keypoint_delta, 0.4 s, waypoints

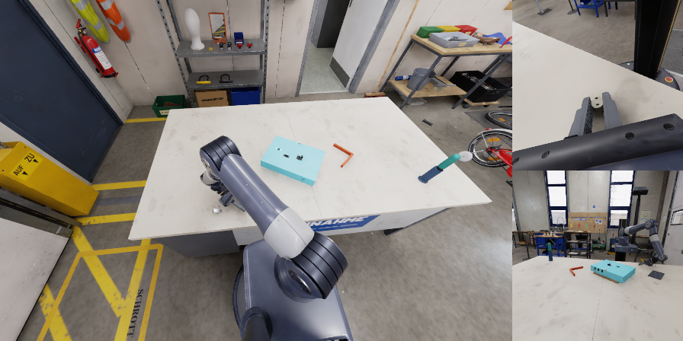R -54 784 348, 73 52 -44, -51 0 -86, 18. Base. Head -6 54. Camera 801, 0 81 59, 100 0 0

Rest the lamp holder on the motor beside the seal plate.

R507476503491507493496507504 B500500500
